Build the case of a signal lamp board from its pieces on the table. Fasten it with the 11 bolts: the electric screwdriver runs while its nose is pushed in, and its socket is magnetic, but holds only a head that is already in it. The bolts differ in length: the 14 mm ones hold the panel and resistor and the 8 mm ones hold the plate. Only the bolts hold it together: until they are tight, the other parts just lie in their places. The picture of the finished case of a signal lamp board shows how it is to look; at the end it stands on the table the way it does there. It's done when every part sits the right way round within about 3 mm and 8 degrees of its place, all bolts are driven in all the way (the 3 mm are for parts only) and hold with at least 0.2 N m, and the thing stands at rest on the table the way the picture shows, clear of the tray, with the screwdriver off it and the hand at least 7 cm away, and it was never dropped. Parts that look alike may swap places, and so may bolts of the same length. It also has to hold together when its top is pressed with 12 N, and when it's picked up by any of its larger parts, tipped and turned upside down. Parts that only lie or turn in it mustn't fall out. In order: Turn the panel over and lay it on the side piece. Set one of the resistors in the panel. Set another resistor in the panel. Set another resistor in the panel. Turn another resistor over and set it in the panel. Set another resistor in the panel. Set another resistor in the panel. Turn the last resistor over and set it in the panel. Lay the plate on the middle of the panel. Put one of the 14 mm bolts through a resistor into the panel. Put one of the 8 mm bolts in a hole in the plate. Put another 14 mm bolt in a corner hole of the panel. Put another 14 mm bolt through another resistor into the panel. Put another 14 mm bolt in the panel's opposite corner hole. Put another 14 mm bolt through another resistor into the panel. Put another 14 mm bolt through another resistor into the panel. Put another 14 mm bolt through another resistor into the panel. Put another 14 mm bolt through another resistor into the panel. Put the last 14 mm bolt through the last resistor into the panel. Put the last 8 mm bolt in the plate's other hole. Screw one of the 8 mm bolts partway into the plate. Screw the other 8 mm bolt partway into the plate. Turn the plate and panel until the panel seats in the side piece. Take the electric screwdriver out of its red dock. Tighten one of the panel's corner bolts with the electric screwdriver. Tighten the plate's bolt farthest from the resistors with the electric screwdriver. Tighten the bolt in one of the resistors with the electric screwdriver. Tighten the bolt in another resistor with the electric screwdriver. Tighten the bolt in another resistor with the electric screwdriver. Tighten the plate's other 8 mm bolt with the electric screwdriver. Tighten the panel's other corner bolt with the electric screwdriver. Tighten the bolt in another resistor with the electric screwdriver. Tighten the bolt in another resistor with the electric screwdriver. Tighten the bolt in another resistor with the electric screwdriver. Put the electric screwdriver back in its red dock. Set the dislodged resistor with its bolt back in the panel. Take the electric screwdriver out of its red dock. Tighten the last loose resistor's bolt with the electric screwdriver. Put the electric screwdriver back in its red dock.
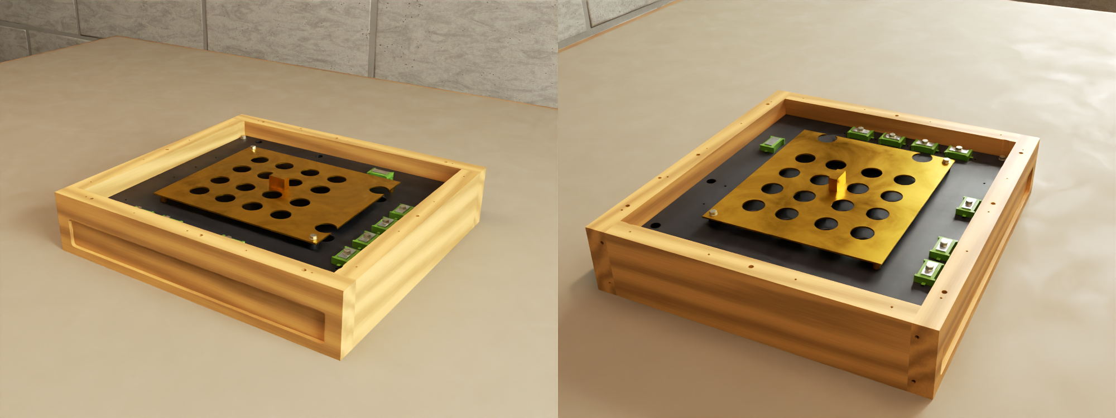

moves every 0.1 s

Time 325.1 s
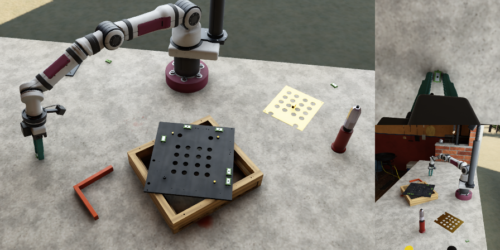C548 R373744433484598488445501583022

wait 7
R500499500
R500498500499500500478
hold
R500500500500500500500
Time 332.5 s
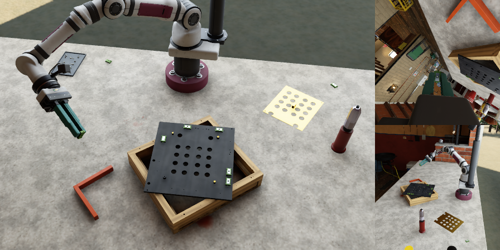C548 R423689408561541432545553572012

R507502499502499501500
R515504499504496504500
R526508499507493508500
R537511498510490512500
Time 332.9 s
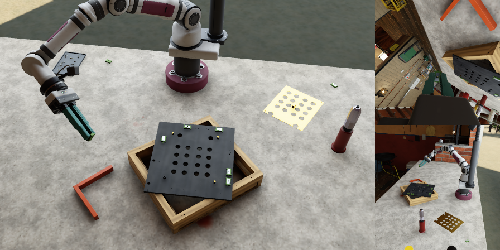C548 R432692408561551440535550579012

R547513498511487515500
R551513500511484517500
R552513502510482518500
R552513504508481519500
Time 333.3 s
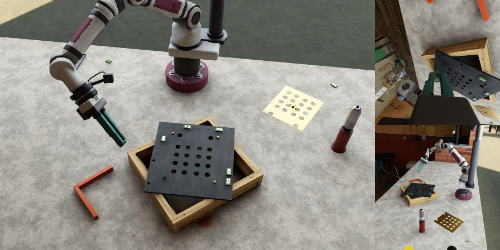C548 R453698408556574463503543590012

R551513505507481519500
R550512506505480519500
R550511506504479519500
R550511506502478518500
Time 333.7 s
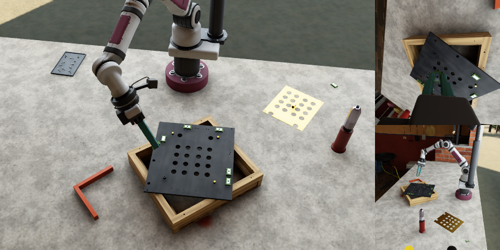C548 R475703411541590482465533588012

R549511507501477518500
R548510508499476517500
R546510509498476516500
R546510510497475516500
